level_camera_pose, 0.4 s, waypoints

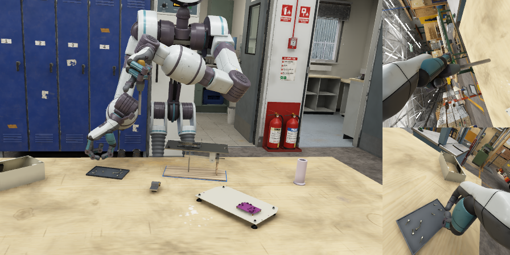R -341 487 1332, 6 99 -12, -93 1 -36, 0, tips 24 47 133, 27 71 135, 9 55 87. L -124 132 1175, 63 40 -67, 71 5 70, 0, tips 85 -118 98, 31 -41 86, 8 -44 69. Base. Camera 532, 2 24 97, 100 -6 0
R415622583506599488407501464000t500500500i500500500m500500500 L469533544563540433571505570000t500500500i500500500m500500500 B500500500

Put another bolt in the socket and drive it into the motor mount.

R415621584503599489403500476000t500499501m500500505 L469533544563541434571505570000t499500501i500499494m500495499
